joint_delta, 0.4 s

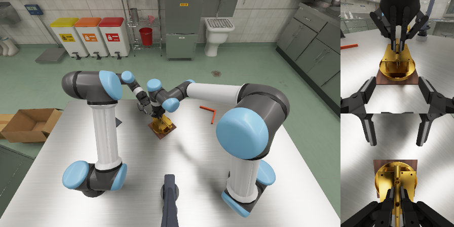R joints 40 23 97 120 93 1, 443 63 119, 3 -4 -100, 63 -78 5, 11. L joints 2 41 83 61 53 17, 527 128 84, -73 -59 -35, -63 78 0, 85. Camera -86 -1 856, 60 -1 -80, -2 -100 0

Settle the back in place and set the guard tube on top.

R500501500500500500511
